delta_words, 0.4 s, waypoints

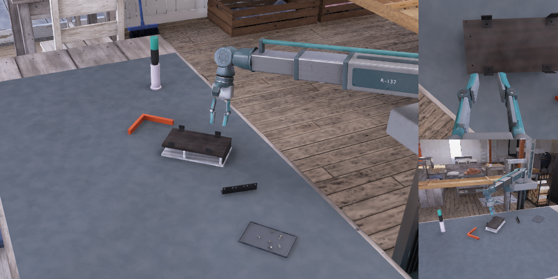R 55 988 1687, -10 95 -28, -96 -2 28, 33. Base. Camera 1097, 1 54 84, 100 -2 0

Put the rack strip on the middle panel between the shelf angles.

R right 6 up 4 near 31 tipaway 2 ccw 1 open 5 B500500500
